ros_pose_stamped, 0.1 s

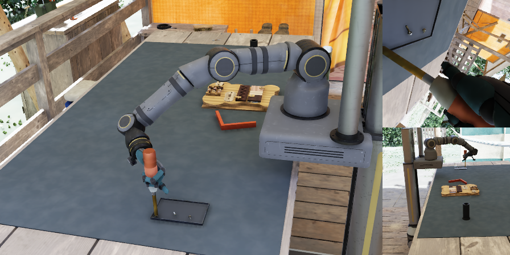R 435 418 119, 4 92 -39, -100 2 -5, 0, tips 58 79 65, 17 26 67, 4 21 56. Base. Camera 26 1379 831, 25 -85 -46, -96 -26 -4
pose: {position: {x: 0.4352, y: 0.4180, z: 0.1194}, orientation: {x: -0.595, y: 0.584, z: 0.371, w: 0.409}}
gripper: {position: 0.0000}
thumb: {thumb_x: 0.0579, thumb_y: 0.0789, thumb_z: 0.0654}
index: {index_x: 0.0173, index_y: 0.0260, index_z: 0.0673}
middle: {middle_x: 0.0041, middle_y: 0.0213, middle_z: 0.0561}
base: {forward: 0.0000, left: 0.0000, turn_left: 0.000}

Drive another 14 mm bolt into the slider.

pose: {position: {x: 0.4323, y: 0.4164, z: 0.1264}, orientation: {x: -0.601, y: 0.580, z: 0.368, w: 0.410}}
thumb: {thumb_x: 0.0543, thumb_y: 0.0798, thumb_z: 0.0675}
index: {index_x: 0.0182, index_y: 0.0250, index_z: 0.0601}
middle: {middle_x: 0.0046, middle_y: 0.0247, middle_z: 0.0507}
